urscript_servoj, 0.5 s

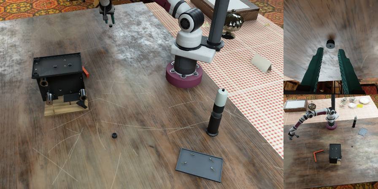R joints 108 69 52 -48 52 60, -281 -560 36, -47 -17 -87, 34 -94 0, 30. Camera 1024 250 795, -68 -31 -66, -42 91 1
servoj([1.8838, 1.2093, 0.9109, -0.8300, 0.9036, 1.0528])
rq_move(158)

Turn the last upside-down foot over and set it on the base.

servoj([1.8826, 1.2442, 0.9055, -0.8398, 0.8750, 1.0868])
